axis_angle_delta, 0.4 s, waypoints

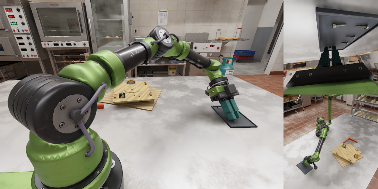R 233 -483 22, -68 -20 -71, 28 -96 0, 13. Camera -174 -122 314, 90 -2 -43, -3 -100 -1

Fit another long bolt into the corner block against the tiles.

position: 0.0 0.0 0.0; rotation: 0.08 -0.28 0.96 0.5; gripper: 0.8
